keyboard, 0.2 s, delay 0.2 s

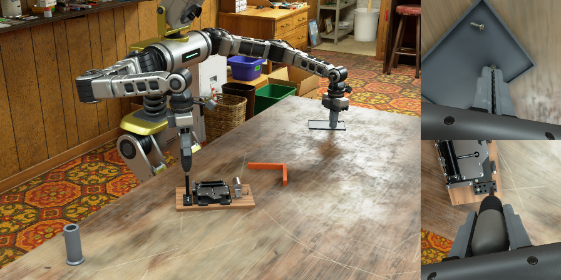R -83 659 1526, 6 100 0, 13 0 -99, 32. L 482 838 2164, -3 100 -2, 48 0 -88, 2. Base. Camera 853, -1 38 92, 100 2 0

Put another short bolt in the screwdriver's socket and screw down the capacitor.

R> f3 x32 L> x2
